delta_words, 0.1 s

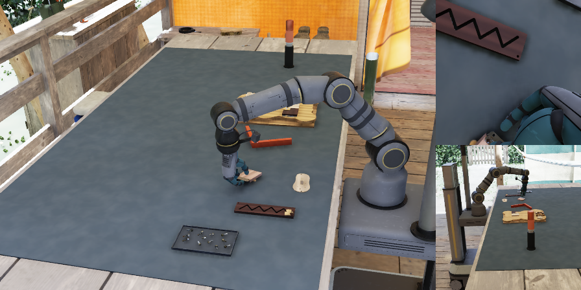R 42 801 1351, 48 71 52, -48 71 -52, 9, tips 13 24 105, 13 54 105, 5 37 62. Base. Camera 831, -2 46 89, 100 4 0

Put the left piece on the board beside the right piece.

R right 2 down 8 away 1 tipaway 0 close 1t500500499i500500500m500500500 B500500500
